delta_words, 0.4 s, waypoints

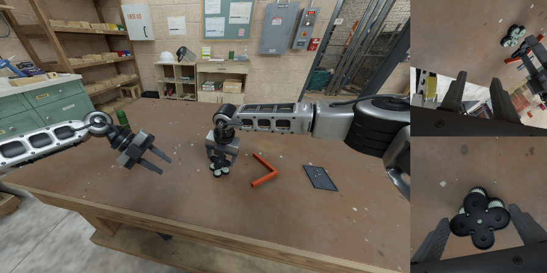R 62 382 391, 1 98 19, 92 6 -38, 83. L -134 328 308, 72 69 -6, 62 -62 48, 34. Base. Camera 448, 0 57 82, 100 0 0

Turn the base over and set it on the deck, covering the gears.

R left 9 up 15 near 25 tipaway 6 ccw 5 tipleft 21 close 10 L right 34 up 4 near 6 tipnear 15 ccw 10 tipright 13 open 30 B500500500
